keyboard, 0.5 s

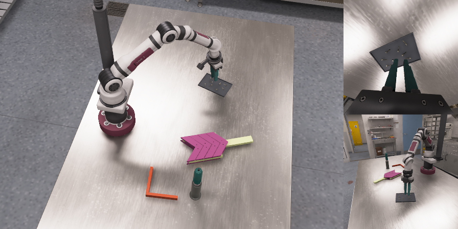R 229 1466 1331, 11 99 10, -50 -3 86, 15. Camera 1514, 1 80 60, 100 -1 0

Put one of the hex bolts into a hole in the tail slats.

> d22 f10 s12 i1 q23 l3
